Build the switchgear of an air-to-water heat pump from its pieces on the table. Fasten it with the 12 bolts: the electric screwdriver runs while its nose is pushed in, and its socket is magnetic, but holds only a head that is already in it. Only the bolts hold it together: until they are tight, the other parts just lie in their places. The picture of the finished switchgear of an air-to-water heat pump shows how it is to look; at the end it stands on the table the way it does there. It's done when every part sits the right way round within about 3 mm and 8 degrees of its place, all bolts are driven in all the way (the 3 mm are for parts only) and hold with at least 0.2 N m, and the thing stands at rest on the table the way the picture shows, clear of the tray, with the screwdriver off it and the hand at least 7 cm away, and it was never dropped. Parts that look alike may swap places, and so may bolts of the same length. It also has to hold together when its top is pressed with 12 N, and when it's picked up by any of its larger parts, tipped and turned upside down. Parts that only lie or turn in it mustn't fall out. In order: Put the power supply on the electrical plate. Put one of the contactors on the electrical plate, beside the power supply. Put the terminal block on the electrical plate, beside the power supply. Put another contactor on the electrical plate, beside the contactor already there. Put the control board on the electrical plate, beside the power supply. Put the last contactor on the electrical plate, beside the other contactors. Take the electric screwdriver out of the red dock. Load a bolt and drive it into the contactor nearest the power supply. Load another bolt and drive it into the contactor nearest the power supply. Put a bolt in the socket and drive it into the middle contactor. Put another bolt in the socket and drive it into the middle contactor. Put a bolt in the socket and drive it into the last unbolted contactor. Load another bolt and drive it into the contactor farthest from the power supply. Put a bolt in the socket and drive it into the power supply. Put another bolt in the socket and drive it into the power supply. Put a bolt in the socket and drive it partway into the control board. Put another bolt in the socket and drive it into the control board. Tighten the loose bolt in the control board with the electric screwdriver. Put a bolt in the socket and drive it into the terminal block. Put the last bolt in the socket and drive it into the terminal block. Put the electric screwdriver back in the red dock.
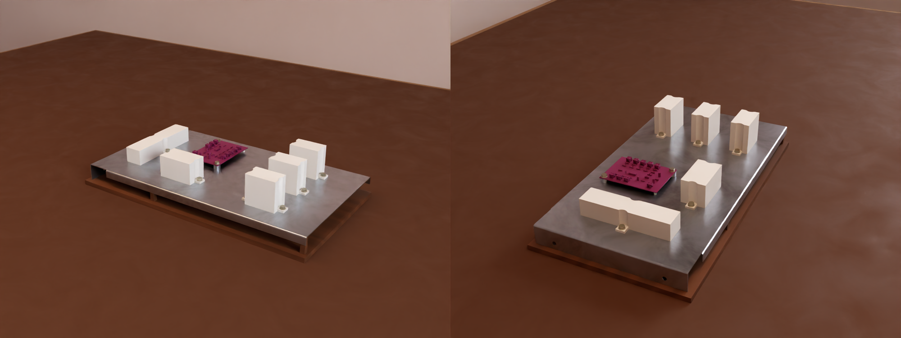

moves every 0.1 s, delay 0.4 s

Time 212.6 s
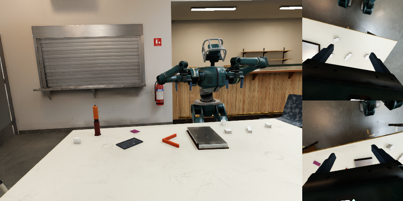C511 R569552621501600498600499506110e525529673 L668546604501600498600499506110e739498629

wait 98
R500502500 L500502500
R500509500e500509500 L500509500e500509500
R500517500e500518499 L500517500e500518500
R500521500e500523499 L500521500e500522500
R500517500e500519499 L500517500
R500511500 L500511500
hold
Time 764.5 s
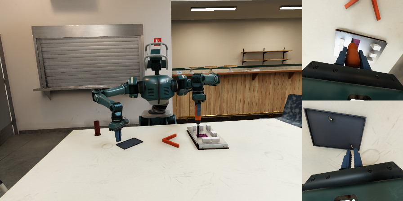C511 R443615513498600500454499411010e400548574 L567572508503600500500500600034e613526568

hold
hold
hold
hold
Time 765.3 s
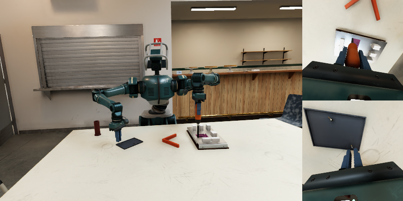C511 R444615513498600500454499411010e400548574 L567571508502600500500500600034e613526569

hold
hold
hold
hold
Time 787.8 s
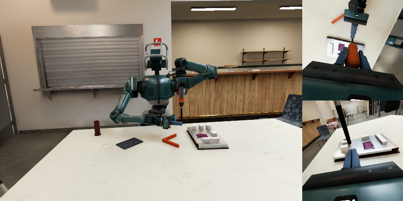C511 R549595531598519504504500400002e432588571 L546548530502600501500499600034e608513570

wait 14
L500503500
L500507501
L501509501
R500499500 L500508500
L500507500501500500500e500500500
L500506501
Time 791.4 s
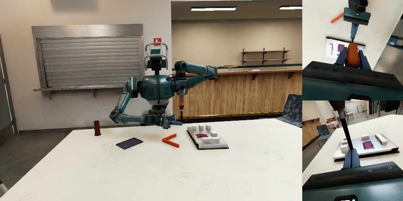C511 R548595531598520504504500400002e432588570 L546552530503600501500499600034e609514570

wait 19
R500500500500500499514
R500500500500500499508
hold
hold
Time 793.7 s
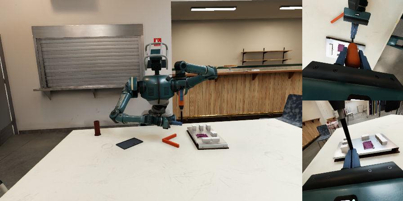C511 R548595531598520504504500400002e432588570 L546553530503600501500499600034e609514570

L500500500
hold
hold
L500494500
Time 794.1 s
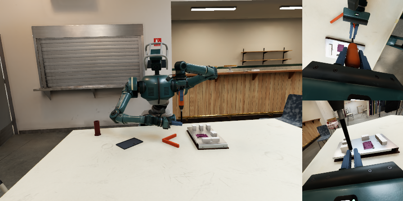C511 R548595531598519504504500400010e432588571 L546553530503600501500499600034e609514570

L501487498
R493499500 L508486492
R483499500500500501500 L518491484
R474502498503501505500 L528496476
R469504496508501510500 L536498470
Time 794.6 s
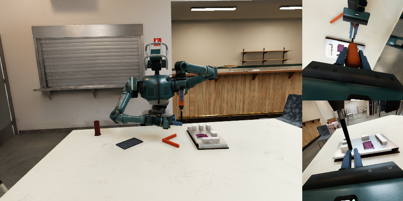C511 R548595531598519504504500400010e432588571 L546552530503600502500498600034e609514570

R463507492514504517500 L541499467
R455510489519507524500 L543499466
R448513488522511530500e471446488 L542499466
R444513488522514532500 L540499467
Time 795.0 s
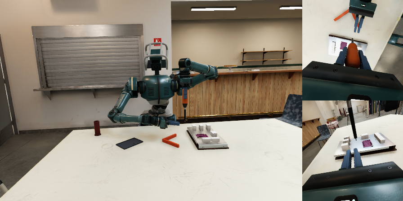C511 R542595530598522503503501400010e427587572 L553549524502600502500498600034e610514570

R442512486521518533500 L534504472
R441512486520520534500 L526511478
R441511487517523534500 L515519486
R439510487515525534500 L507524492
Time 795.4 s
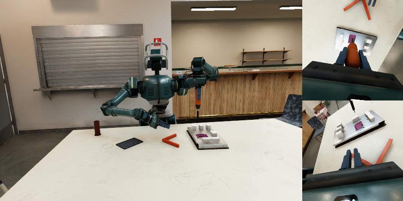C511 R524599526586551504489525404010e415570568 L570549510502600502500498600034e611516570

R441509488511526532500 L502526496
R443507488508526532500 L500526497e504508500
R450508489505523528500 L500524498
R459510491502518522500 L500520498
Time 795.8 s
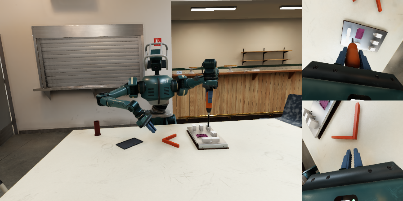C511 R499604520553585502448535422010e410552566 L582553500502600502500498600034e610519568

R474514495501512514500 L500512499
R488517497500506507500 L499504500
R497513499500501503500
hold
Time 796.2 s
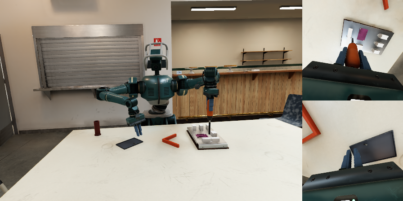C511 R475608515512599502413511452010e411543564 L582565499502600501500499600034e611523568

hold
R500500500500500500500
hold
hold
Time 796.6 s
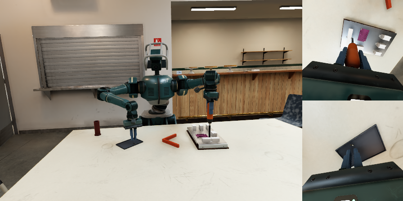C511 R467614513499600502408499462010e412544563 L582568499502600501500499600034e612525568

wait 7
L500500499
L500502497
L500503497
hold
L500500500
L498500501
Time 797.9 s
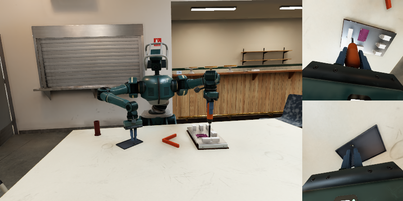C511 R468614513498600502408499462010e413544563 L582568498502600501500499600034e612525568

L498500500
L499500498
L501500497
L503500498
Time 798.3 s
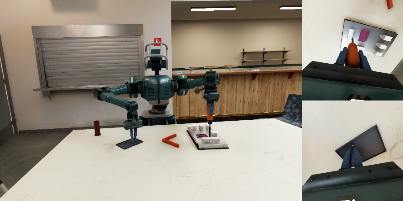C511 R468614513498600502408499462010e413544563 L582569498502600501500499600034e611526567

L503500500
L503500501
L501499502
L499498503
